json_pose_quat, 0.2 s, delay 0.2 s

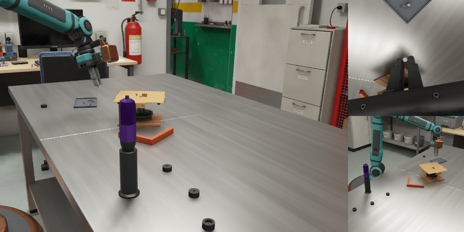R 595 238 112, 21 -25 -95, 77 64 0, 8. Base. Camera 155 -1115 398, 49 82 -29, 86 -51 2
{"arm": {"position": [0.595, 0.238, 0.112], "rotation": [0.149, 0.421, 0.892, -0.069], "gripper": 0.008}, "base": [0.000, 0.000, 0.000]}

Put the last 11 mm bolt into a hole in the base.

{"arm": {"position": [0.628, 0.149, 0.130], "rotation": [0.039, 0.551, 0.833, -0.024], "gripper": 0.000}}
